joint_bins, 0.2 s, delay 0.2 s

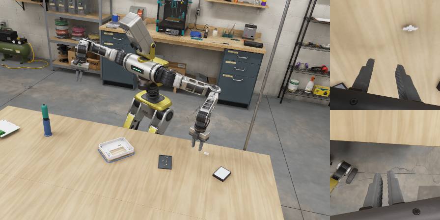R joints 113 71 -94 124 97 -94 7, 379 -278 264, 20 0 -98, 71 -69 15, 11. L joints 107 128 -112 109 77 -86 163, 160 571 72, 1 1 -100, 0 100 1, 39. Torso joints 370. Base. Camera 1320 1203 1036, -69 -53 -49, -65 75 9

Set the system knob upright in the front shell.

128 128 128 128 128 128 128 25 127 135 125 119 126 135 127 90 128 128 128 128
